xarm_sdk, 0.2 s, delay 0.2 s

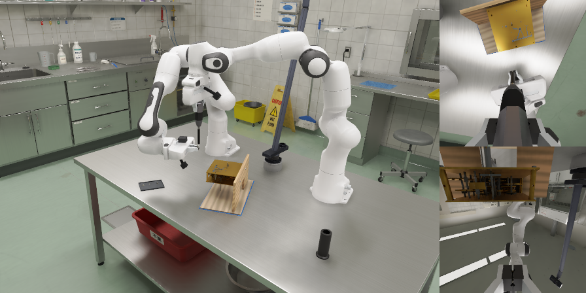R 437 -149 199, -50 86 6, -86 -50 0, 2. L 431 -140 398, 0 1 -100, 97 26 0, 33. Camera 1508 967 858, -68 -62 -39, -68 73 3
right.set_servo_cartesian([436.5, -148.5, 198.9, 1.9, 86.6, 122.2])
right.set_gripper_position(20)
left.set_servo_cartesian([431.0, -140.0, 397.9, 179.9, -0.5, 105.0])
left.set_gripper_position(346)

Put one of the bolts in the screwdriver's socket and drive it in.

right.set_servo_cartesian([435.5, -145.0, 208.0, -7.2, 86.4, 112.7])
right.set_gripper_position(5)
left.set_servo_cartesian([431.0, -140.1, 398.9, 179.9, -0.6, 105.0])
left.set_gripper_position(0)
